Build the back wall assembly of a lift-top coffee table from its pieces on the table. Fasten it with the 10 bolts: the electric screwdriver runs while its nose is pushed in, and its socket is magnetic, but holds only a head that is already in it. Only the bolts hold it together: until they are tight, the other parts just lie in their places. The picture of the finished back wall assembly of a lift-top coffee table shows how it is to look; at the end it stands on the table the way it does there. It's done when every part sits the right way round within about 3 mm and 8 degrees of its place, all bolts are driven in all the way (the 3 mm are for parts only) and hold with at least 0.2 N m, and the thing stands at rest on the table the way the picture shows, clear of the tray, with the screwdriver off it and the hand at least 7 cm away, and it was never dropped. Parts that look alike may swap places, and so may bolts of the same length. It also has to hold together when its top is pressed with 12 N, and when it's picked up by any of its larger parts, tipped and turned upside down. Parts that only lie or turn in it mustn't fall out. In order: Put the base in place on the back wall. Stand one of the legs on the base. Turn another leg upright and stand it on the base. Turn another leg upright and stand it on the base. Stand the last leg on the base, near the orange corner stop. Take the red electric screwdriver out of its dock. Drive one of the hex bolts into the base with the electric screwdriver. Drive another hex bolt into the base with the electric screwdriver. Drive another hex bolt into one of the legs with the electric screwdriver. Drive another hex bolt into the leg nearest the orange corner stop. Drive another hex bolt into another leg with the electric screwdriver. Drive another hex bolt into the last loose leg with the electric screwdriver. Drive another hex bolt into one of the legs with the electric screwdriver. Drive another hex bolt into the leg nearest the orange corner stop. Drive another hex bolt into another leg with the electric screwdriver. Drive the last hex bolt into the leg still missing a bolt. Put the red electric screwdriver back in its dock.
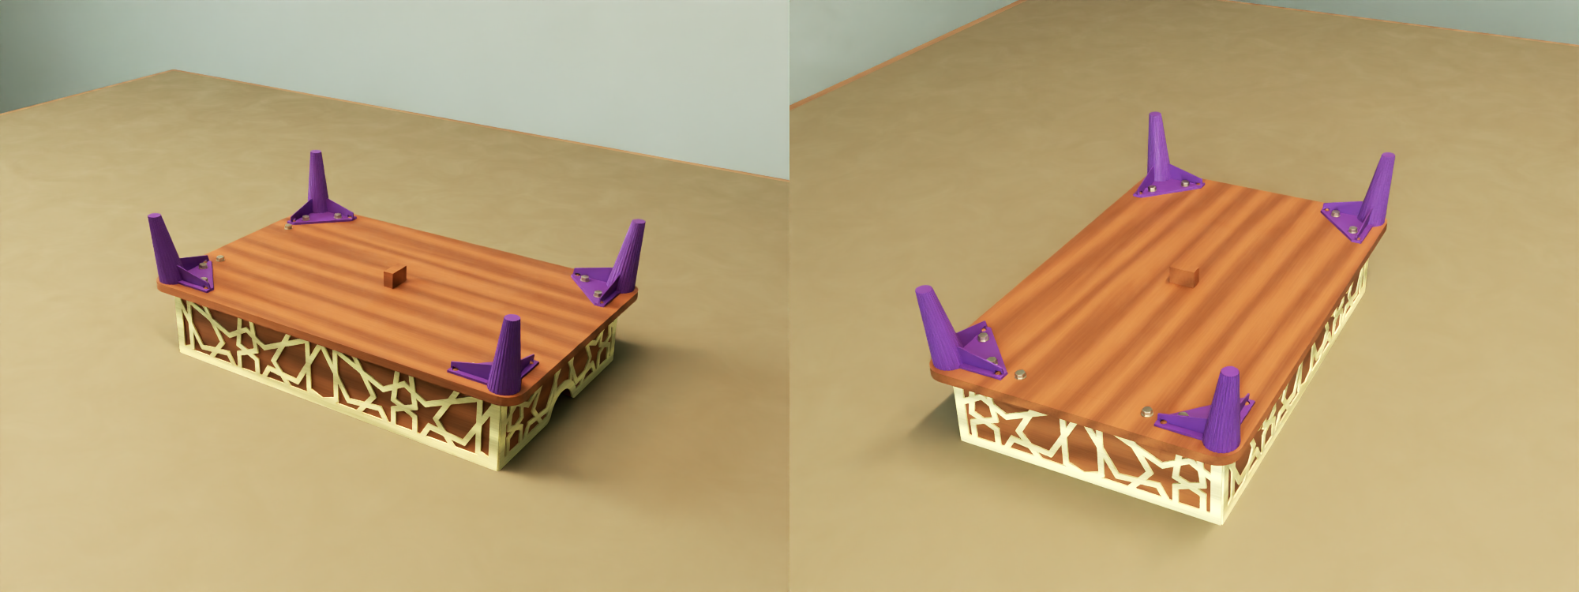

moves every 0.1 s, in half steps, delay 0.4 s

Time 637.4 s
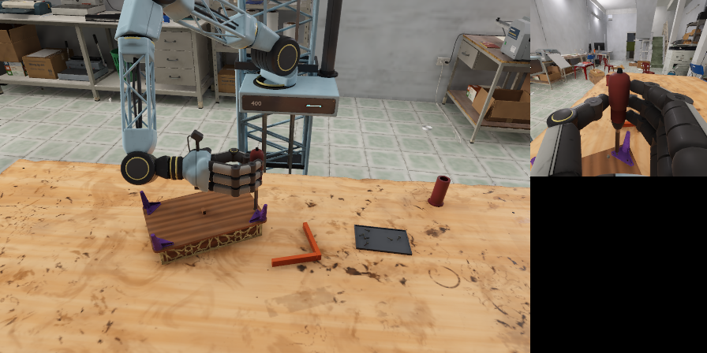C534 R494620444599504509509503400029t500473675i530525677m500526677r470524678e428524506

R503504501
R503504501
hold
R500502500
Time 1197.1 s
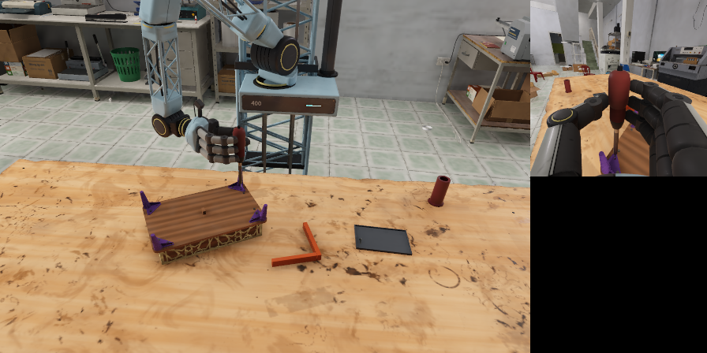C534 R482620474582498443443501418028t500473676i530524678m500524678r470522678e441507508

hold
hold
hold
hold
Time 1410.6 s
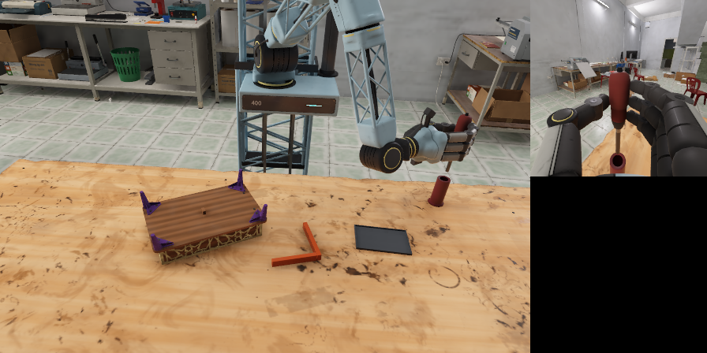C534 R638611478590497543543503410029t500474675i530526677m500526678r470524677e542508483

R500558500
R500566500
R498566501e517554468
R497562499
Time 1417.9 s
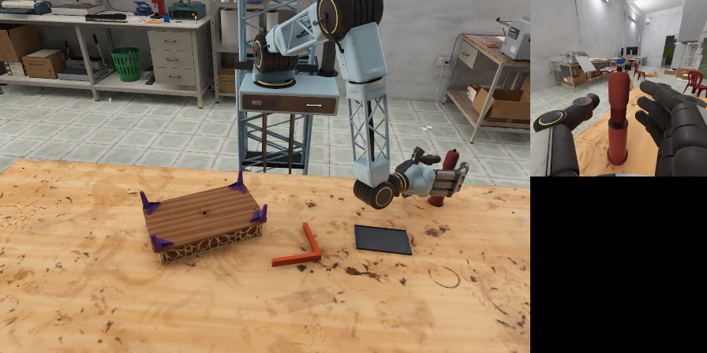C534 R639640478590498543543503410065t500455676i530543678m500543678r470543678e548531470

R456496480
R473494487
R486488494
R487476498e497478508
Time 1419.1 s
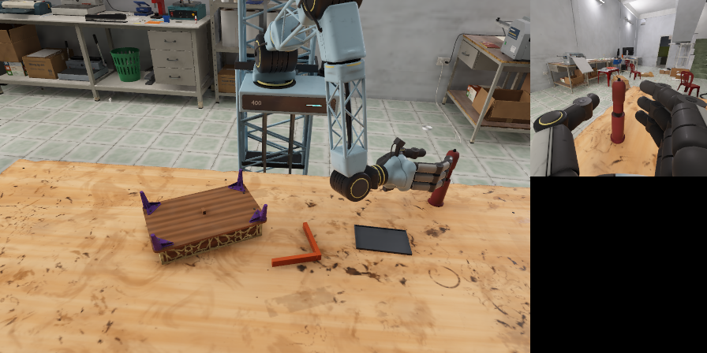C534 R620628470593499538538503407065t500455676i530543678m500543678r470543678e535519473

R395476472500520500500
R394480470502520499500e439480514
R395482472501520497500
R397484471499522498500
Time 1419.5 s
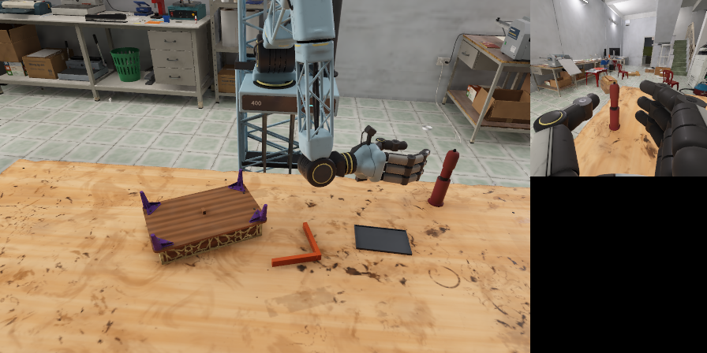C534 R599620464597499524524503403065t500455676i530543678m500543678r470543678e522510477

R394482470500522500500e445484515
R394486470500520500500
R397488468500520500500
R396490469500520500500
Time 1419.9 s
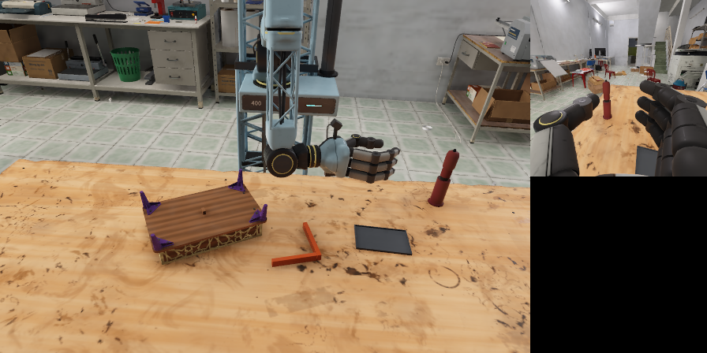C534 R578616458600499509509504400065t500455676i530543678m500543678r470543678e509505480

R393490472500520500500e448496513
R393492472499522498500
R395492472499522498500
R395492472502522499500e454502511
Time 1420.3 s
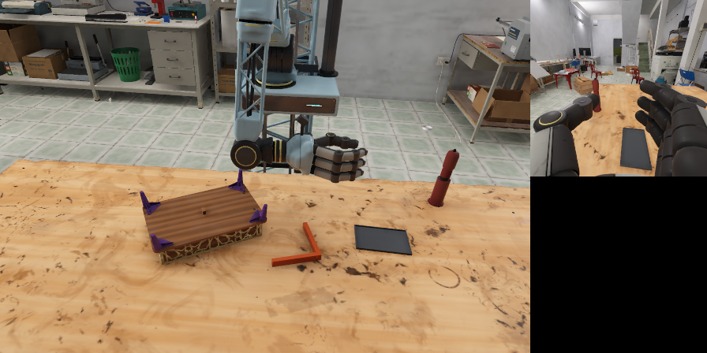C534 R556613451600499493493503400065t500455676i530543678m500543678r470543678e497502484

R397494471502520499500
R397496471500522500500
R394496470499522498500
R392496471499522498500e458508511
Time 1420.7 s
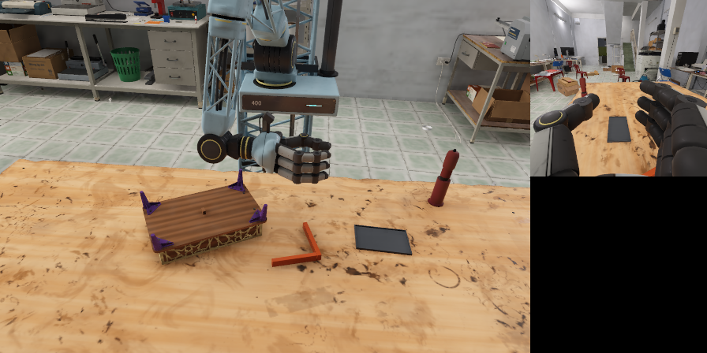C534 R534611445598499478478503402065t500455676i530543678m500543678r470543678e486501487

R396498469500522500500
R397498468500522500500
R398496470500520500500
R406500472500520500500
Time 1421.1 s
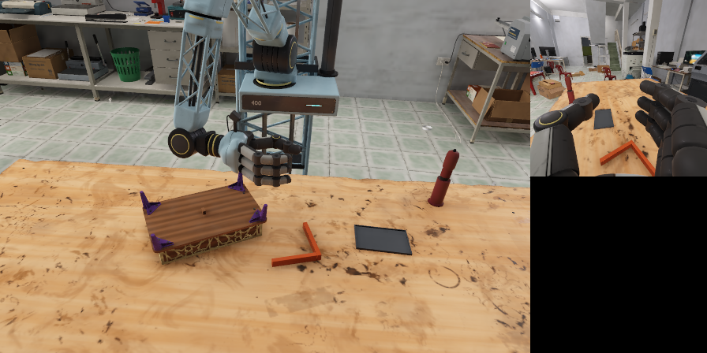C534 R512610439593498464464504407065t500455676i530543678m500543678r470543678e477502489

R422500476500518500500e448506521
R439500482500514500500
R458498488
R477500494
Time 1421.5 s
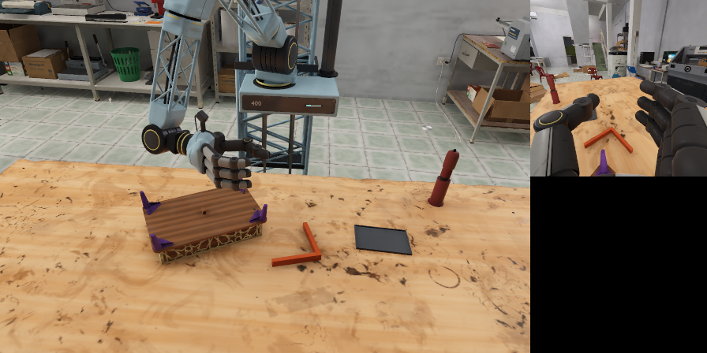C534 R491609432587498451451504413065t500455676i530543678m500543678r470543678e468504491

hold
hold
R502500499
hold
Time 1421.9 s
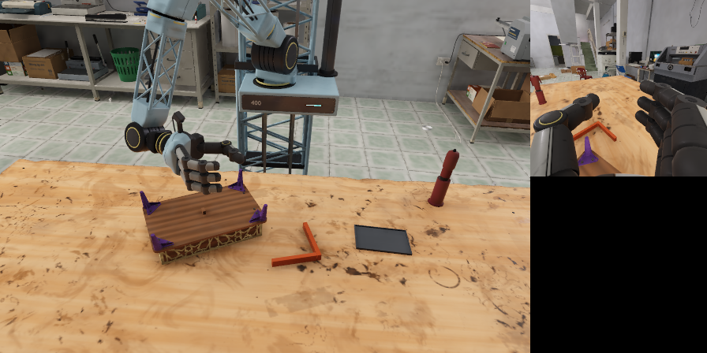C534 R477609428582498443443504418065t500455676i530543678m500543678r470543678e460505494

hold
hold
hold
hold
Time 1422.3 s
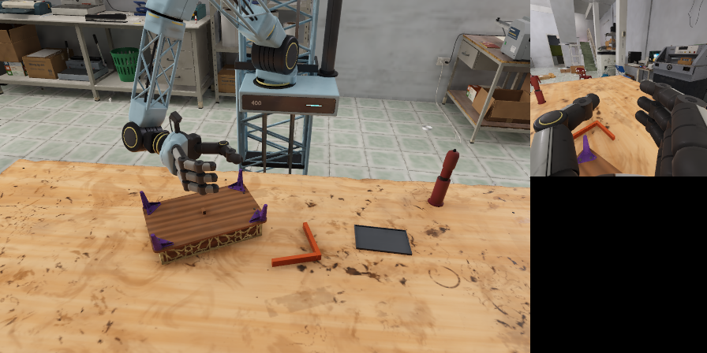C534 R476609428582499443443504418065t500455676i530543678m500543678r470543678e460505494

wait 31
R498496501
R498490501
R492480502
R478472509500504500500
R456468516500508500500
R433478526500514500500
R415490531500516500500
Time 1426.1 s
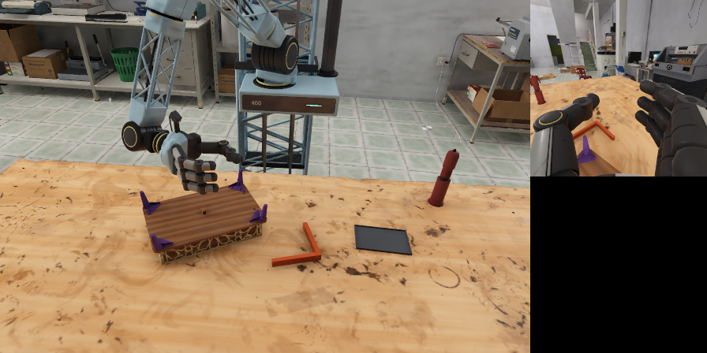C534 R476608428582499443443504418065t500455676i530543678m500543678r470543678e460505495

R406506536499518498500
R402514538497518499500
R406520536500518500500e456522514
R413520532500516500500
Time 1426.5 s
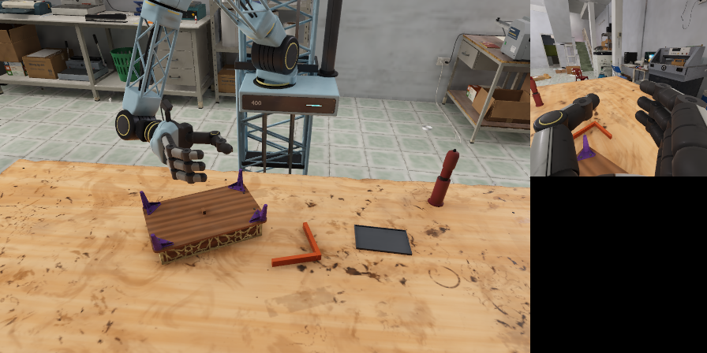C534 R468603430579499439439504421065t500455676i530543678m500543678r470543678e458501500

R430520525500514500500e447516532
R443516521500510500500
R461510516500506500500e460506532
R480506508500504500500
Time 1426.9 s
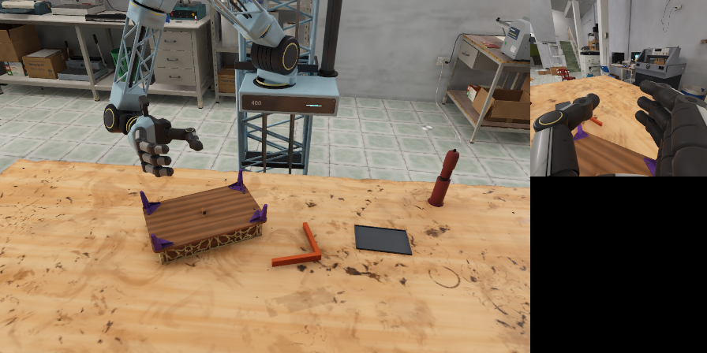C534 R448605438571498429429503429065t500455676i530543678m500543678r470543678e449503505

R491502505
hold
hold
hold
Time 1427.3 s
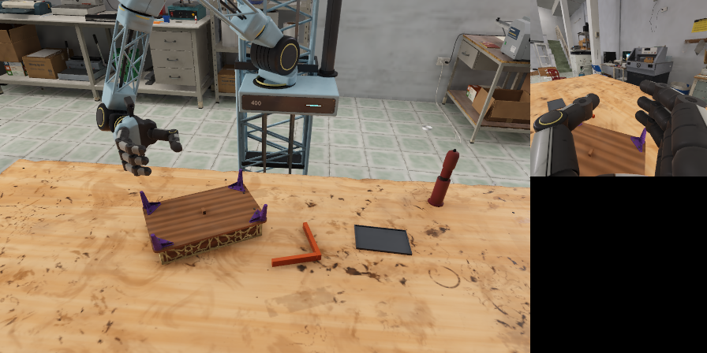C534 R436609442565498424424504435065t500455676i530543678m500543678r470543678e440506510

hold
hold
hold
hold
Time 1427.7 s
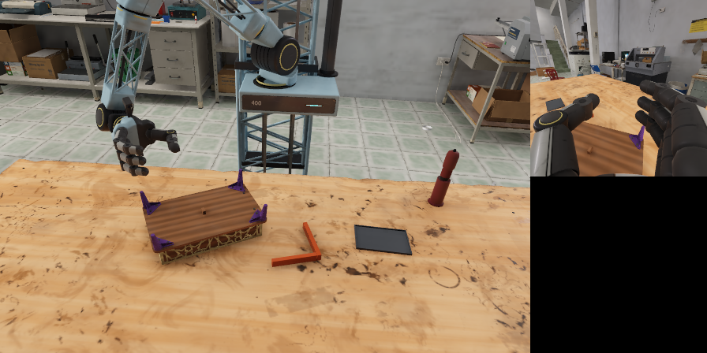C534 R434609443565498424424504435065t500455676i530543678m500543678r470543678e438506511

hold
hold
hold
hold
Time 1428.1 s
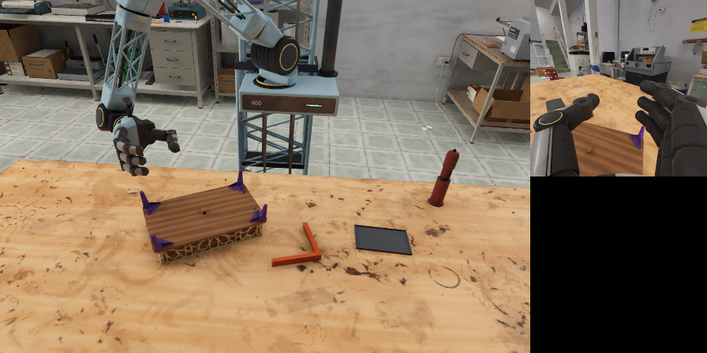C534 R434609443564498424424504435065t500455676i530543678m500543678r470543678e438506511

hold
hold
hold
hold
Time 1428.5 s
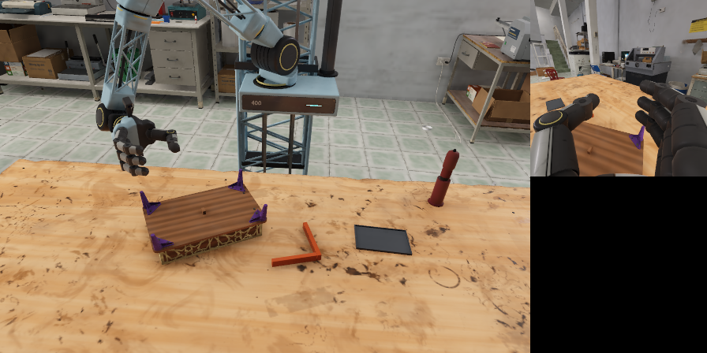C534 R434609443564498424424504435065t500455676i530543678m500543678r470543678e438506511

done
